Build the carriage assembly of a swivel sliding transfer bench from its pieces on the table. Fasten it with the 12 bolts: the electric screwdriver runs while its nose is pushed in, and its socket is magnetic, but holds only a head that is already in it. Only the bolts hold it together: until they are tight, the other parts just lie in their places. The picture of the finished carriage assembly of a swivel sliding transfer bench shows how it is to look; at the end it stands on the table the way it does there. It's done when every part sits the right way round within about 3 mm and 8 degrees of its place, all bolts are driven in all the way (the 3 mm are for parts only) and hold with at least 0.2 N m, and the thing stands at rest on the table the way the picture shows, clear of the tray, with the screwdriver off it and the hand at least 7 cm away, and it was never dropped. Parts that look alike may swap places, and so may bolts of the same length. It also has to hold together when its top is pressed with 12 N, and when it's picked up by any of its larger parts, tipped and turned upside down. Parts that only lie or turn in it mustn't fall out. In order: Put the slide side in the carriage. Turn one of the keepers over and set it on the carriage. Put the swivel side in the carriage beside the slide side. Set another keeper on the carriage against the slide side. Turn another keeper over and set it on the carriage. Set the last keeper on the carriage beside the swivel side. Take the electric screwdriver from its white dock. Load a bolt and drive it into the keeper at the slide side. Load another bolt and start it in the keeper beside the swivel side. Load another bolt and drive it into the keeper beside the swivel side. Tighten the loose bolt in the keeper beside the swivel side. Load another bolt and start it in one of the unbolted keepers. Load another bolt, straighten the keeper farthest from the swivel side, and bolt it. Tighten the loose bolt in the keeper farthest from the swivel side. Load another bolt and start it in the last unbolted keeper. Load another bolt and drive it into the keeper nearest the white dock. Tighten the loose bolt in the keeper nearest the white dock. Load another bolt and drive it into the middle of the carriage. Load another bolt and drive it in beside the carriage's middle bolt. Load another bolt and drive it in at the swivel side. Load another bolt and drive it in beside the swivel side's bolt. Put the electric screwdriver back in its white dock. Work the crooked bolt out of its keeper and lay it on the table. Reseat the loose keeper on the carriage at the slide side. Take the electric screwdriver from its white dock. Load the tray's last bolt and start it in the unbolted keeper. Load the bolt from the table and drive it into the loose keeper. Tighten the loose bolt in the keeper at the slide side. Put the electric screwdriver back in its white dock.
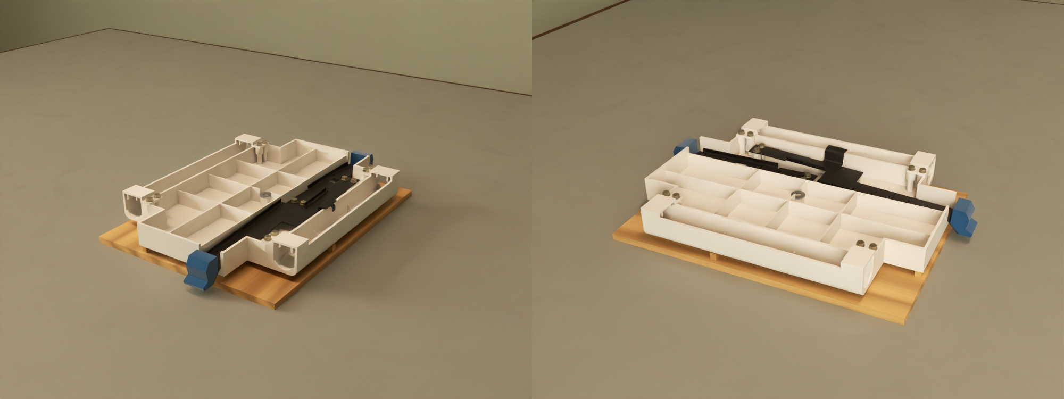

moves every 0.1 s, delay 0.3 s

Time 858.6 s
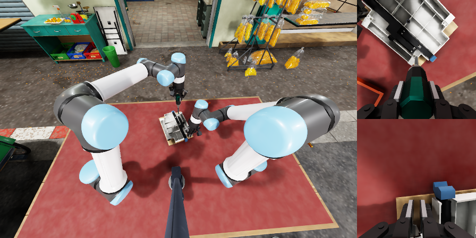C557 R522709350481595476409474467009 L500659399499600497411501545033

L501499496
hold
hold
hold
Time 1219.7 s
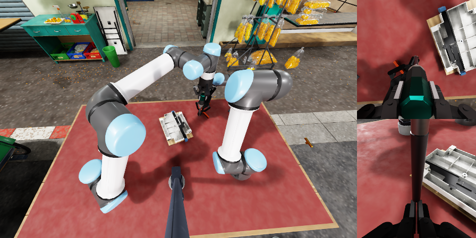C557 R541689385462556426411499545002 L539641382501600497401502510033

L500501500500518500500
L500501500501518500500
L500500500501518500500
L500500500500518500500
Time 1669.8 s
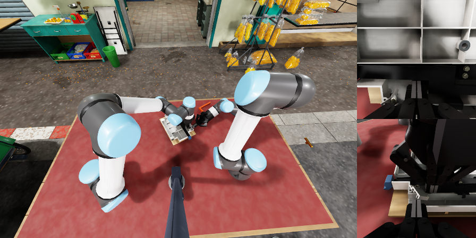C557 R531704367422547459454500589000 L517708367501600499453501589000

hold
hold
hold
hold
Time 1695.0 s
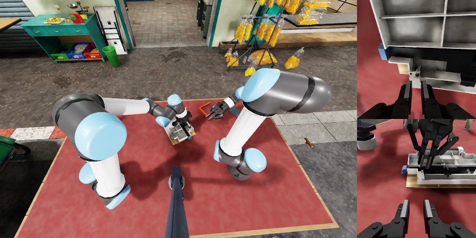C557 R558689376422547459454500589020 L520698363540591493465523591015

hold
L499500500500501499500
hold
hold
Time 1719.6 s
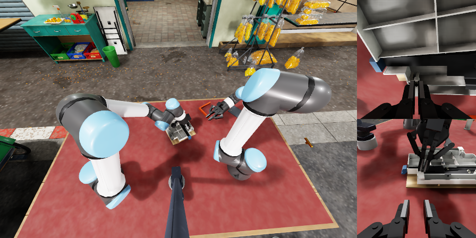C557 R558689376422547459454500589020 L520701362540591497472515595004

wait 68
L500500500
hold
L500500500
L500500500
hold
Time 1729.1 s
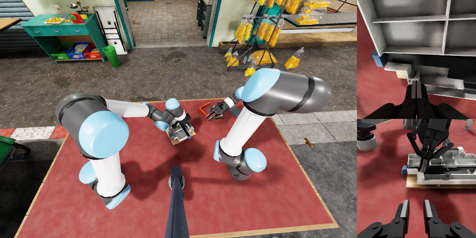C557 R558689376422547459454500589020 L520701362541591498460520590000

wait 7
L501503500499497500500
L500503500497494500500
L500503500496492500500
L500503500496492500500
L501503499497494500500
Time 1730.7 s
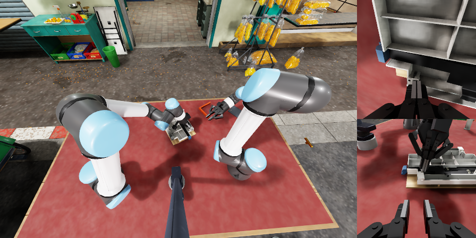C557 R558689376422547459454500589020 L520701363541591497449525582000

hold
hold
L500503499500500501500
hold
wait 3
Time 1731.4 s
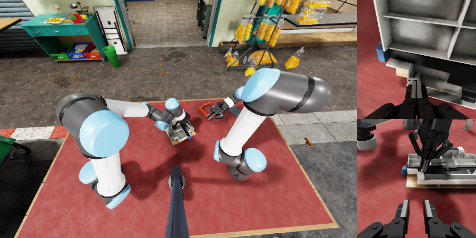C557 R558689376422547459454500589020 L520701363541591498449525582000

hold
hold
hold
hold
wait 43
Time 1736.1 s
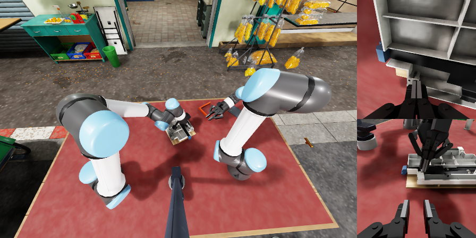C557 R558689376422547459454500589020 L520701363541591498449525582000

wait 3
L500502499
hold
L499501499
L499499499
L499498500
L499497501
L500500500
hold
hold
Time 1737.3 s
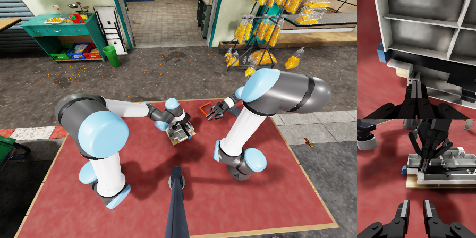C557 R558689376422547459454500589020 L520701363541591497449525582000

hold
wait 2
L500500500500501500514
L500500500502504500507
L500499500504508500509
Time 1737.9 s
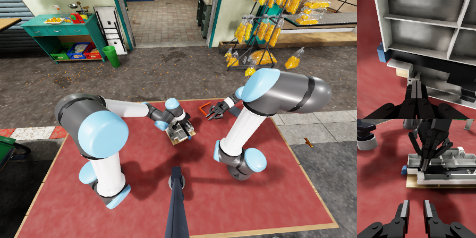C557 R558689376422547459454500589020 L520701362541591497449525583000

L499498500505512499500
L499498500506514499504
L499498500505512500500
L500498500504509500500
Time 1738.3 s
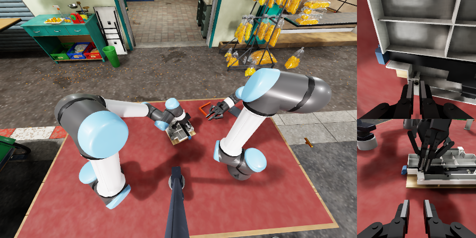C557 R558689376422547459454500589020 L519700362541591497462520590012

L500499500502505500500
hold
hold
hold
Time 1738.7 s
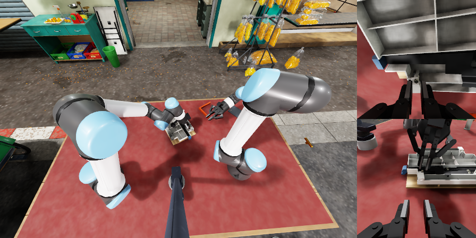C557 R558689376422547459454500589020 L519700362541591497472515595012

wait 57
L500500500500500500505
L498497500
L497493500
L498493499502498504500
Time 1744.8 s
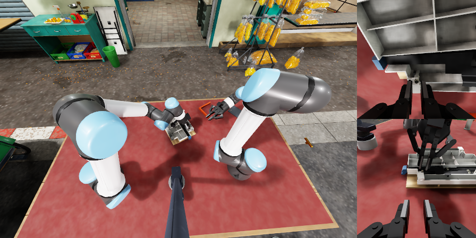C557 R558689376422547459454500589020 L519700362541591497472515595017

L500496497505496509503
L502498496507495513500
L504500496507494515504
L505501496508494516500
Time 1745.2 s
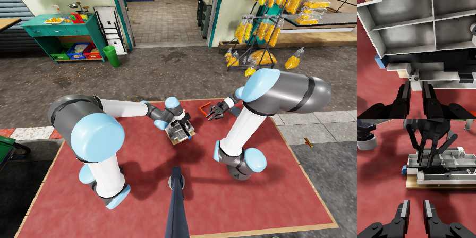C557 R558689376422547459454500589020 L519697362533594503467508594020

L505501496508494516504
L504500496508493516500
L504500496508493516504
L504501495508494515500
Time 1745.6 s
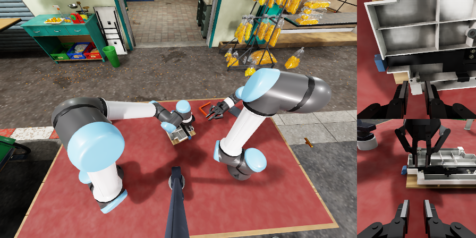C557 R558689376422547459454500589020 L520698360512598514460492591026

L504501496507495513500
L503503498505497509500
L502505499502499504500
hold
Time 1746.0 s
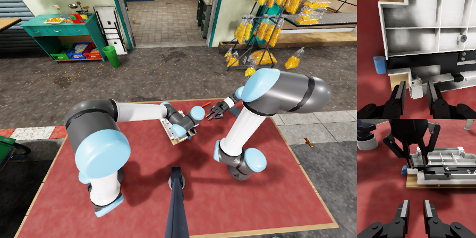C557 R558689376422547459454500589020 L522698358488596526455472585030

L500501500
hold
hold
hold
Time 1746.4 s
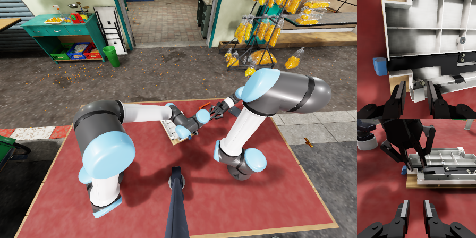C557 R558689376422547459454500589020 L522700358486595526455470584030

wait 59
L499502501
L498504501501500500503
L498505502501500500503
L498505502500500500495
L499504502
L499503502
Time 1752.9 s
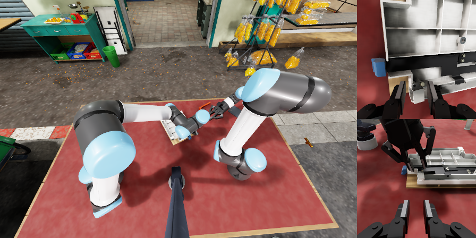C557 R558689376422547459454500589020 L522701358486595527456469584033

L499503501
L499503501
L500502501
hold
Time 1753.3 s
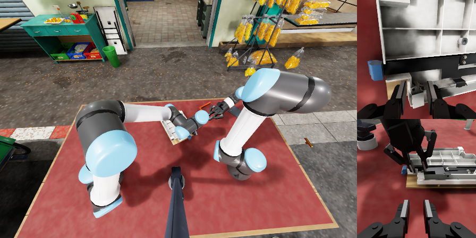C557 R558689376422547459454500589020 L521703359486595527455469584029

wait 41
L500501500
L500501500501500500496
hold
L500500500500500500500
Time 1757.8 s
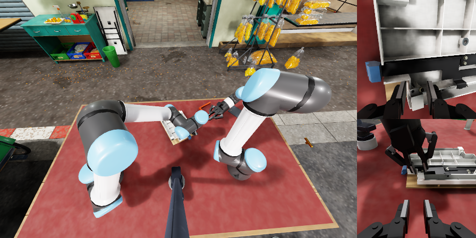C557 R558689376422547459454500589020 L521703359486595527455469584029

hold
L500500500500500500496
hold
hold
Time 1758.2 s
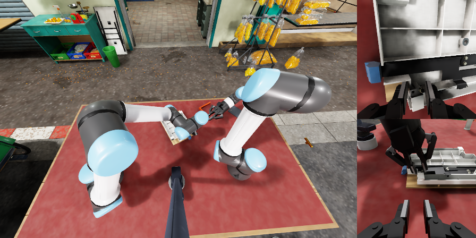C557 R558689376422547459454500589020 L521704359486595527456469584025

hold
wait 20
L500501501500500500493
hold
hold
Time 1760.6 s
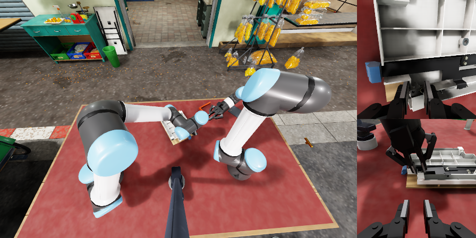C557 R558689376422547459454500589020 L521703359486595528456469584021

L500502501500500500504
hold
hold
hold
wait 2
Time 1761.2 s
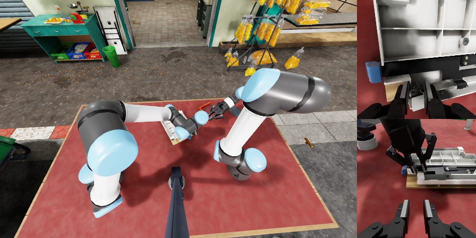C557 R558689376422547459454500589020 L521703359486595527456469584021

hold
hold
hold
hold
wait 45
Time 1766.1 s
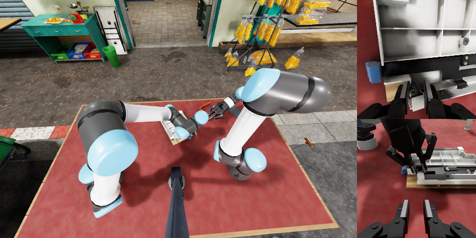C557 R558689376422547459454500589020 L521703359486595527456469584021

hold
hold
hold
hold
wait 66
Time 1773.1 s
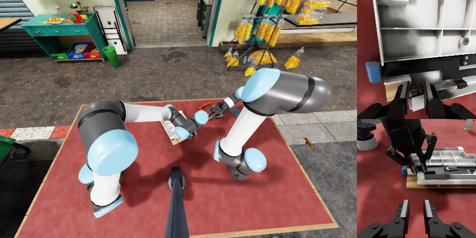C557 R558689376422547459454500589020 L521703359486595527456469584021

hold
hold
L499502500500499500490
hold
L499503501
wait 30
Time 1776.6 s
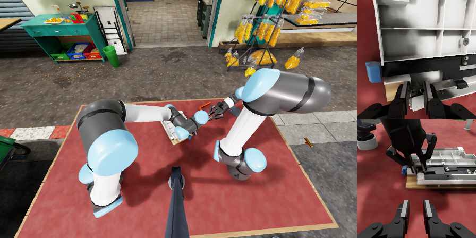C557 R558689376422547459454500589020 L521703360486595527456470584021

hold
hold
hold
hold
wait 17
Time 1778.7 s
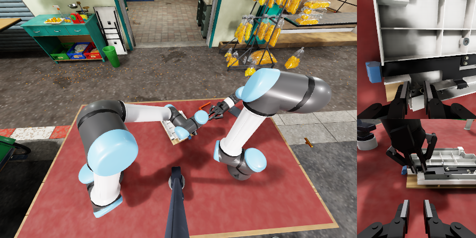C557 R558689376422547459454500589020 L521703360486595527455470584020

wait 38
L499502500
L500501500
hold
L500501500501500501515
hold
hold
L500500499500499500494
hold
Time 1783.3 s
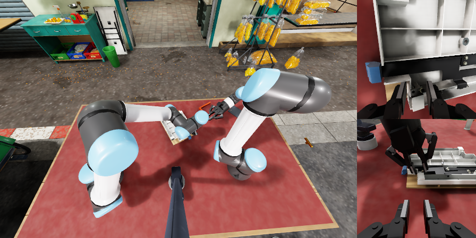C557 R558689376422547459454500589020 L521704360485595527456469584035

hold
hold
hold
hold
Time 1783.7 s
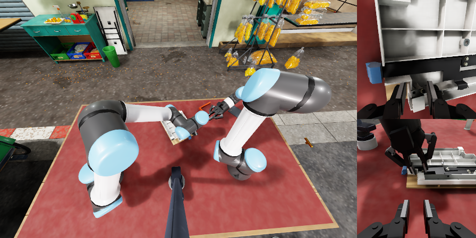C557 R558689376422547459454500589020 L521704359485595527455469584029

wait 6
L500496499
L501492498
L502488497500501500500
L502486496500502500505
L501487496500506499500
L498492498499512499500
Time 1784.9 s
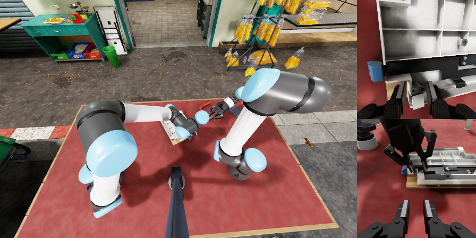C557 R558689376422547459454500589020 L521701359485595527456469584029

L496496499498516500500
L497498500498517500503
L497500500498517499500
L496500501498517499503
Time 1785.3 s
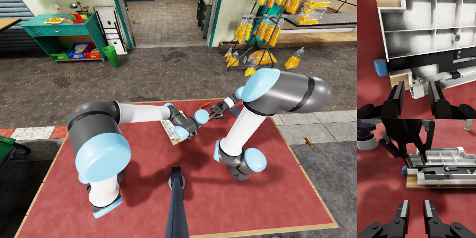C557 R558689376422547459454500589020 L521697358490595528467470589034

L496499500499517499500
L496500500499518499503
L496500501499518499500
L496500501499517500503
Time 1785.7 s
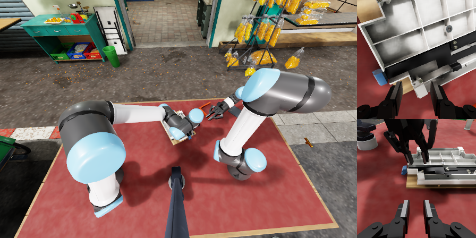C557 R558689376422547459454500589020 L520696358498596528491472596040

L497499500500517500500
L496500500500517499503
L496500500500518499500
L496500500501518499503
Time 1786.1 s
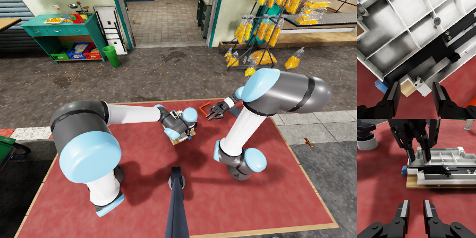C557 R558689376422547459454500589020 L518696358507596526520473594045

L496499499501517499500
L496499499501517499503
L496500500502517499500
L497500500502517498503
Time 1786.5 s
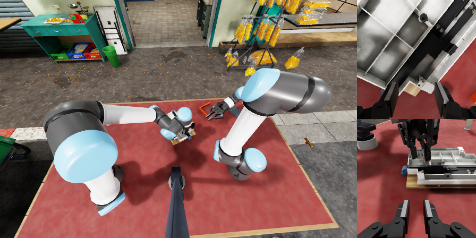C557 R558689376422547459454500589020 L516696358515596525544471585050

L496500500502517498500
L496500501502517499503
L496501500502518499500
L496500500502517498500
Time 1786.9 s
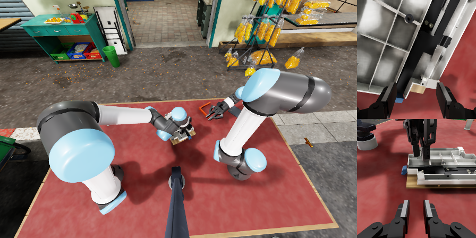C557 R558689376422547459454500589020 L514696358524594523564467570056

L497502500502516498500
L499506501502514499500
L502509501501509500500
L503511501500503500505
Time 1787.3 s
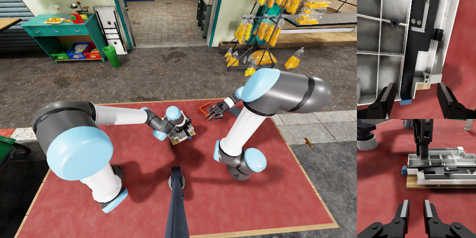C557 R558689376422547459454500589020 L513696358531593519579463550058

L502508501
L500503501500499500497
hold
L500500500
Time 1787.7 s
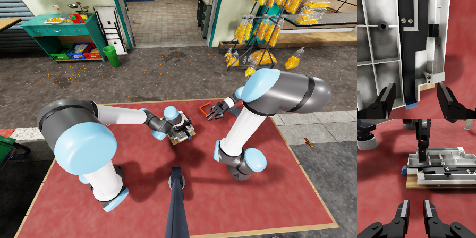C557 R558689376422547459454500589020 L514700358533593517582463543063

hold
hold
hold
hold
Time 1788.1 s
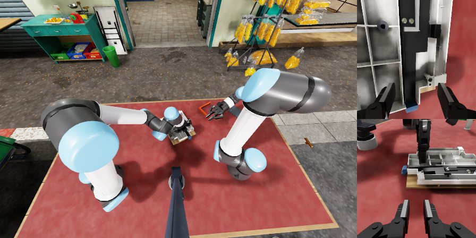C557 R558689376422547459454500589020 L514700358533593518582463543060

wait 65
L501502501
L501504501
L501505501
L501506501500500499500
L501506501
L501505501
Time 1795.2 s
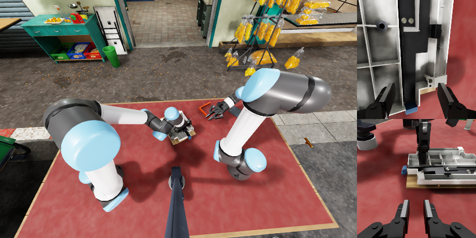C557 R558689376422547459454500589020 L514702359533593518582463543060

L502505501
L502505501
L501503500
L501502500
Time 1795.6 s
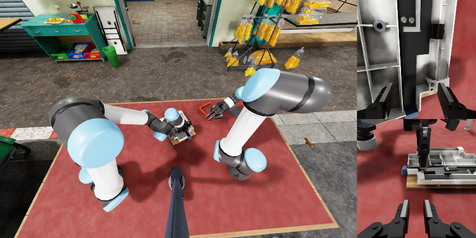C557 R558689376422547459454500589020 L515704359533593518582462543060

L501503500
hold
hold
hold
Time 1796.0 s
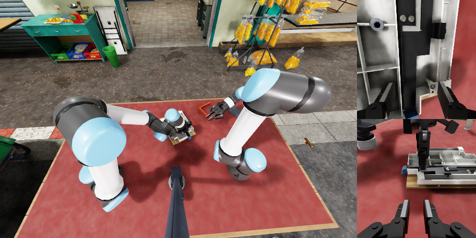C557 R558689376422547459454500589020 L515705359533593518582462543060

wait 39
L500500501
L501500501
hold
L501500500
L500500500500500500495
L500500500
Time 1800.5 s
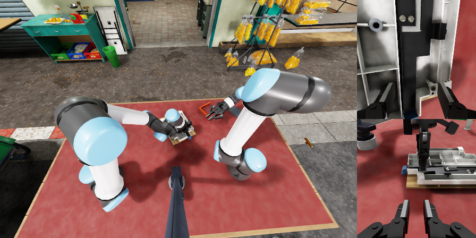C557 R558689376422547459454500589020 L515705359533593518582462543060

hold
hold
L500500500500500500495
hold
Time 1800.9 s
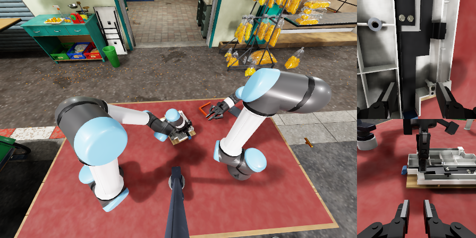C557 R558689376422547459454500589020 L515705359533593518582462543055

hold
hold
hold
hold
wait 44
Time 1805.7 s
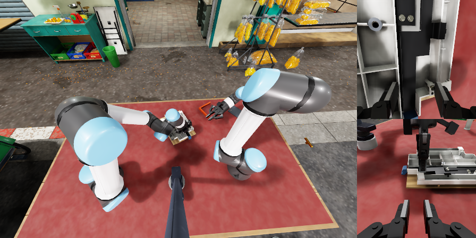C557 R558689376422547459454500589020 L515705359533593518582462544051

hold
L500500500500500500495
L501501501
L501502501
L501502501500500500505
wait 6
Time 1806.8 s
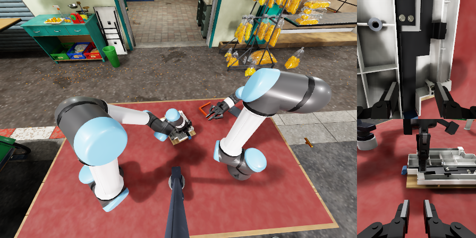C557 R558689376422547459454500589020 L515705359533593517582463544051

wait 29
L500502500500500500490
hold
L500503500
hold
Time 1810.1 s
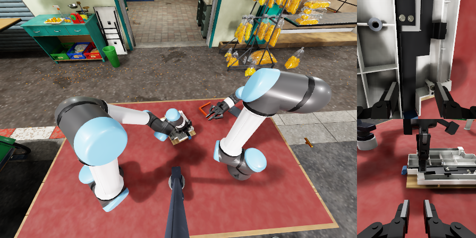C557 R558689376422547459454500589020 L515705359533593517582463544051

hold
hold
L502507501500501500500
L502506501500501500503
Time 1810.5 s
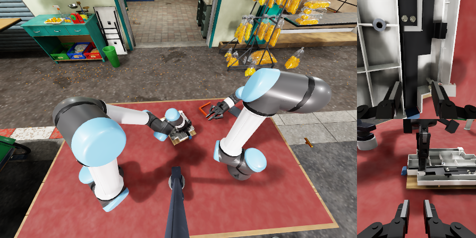C557 R558689376422547459454500589020 L515704359533593518582462544043

hold
L501506501500500501497
hold
hold
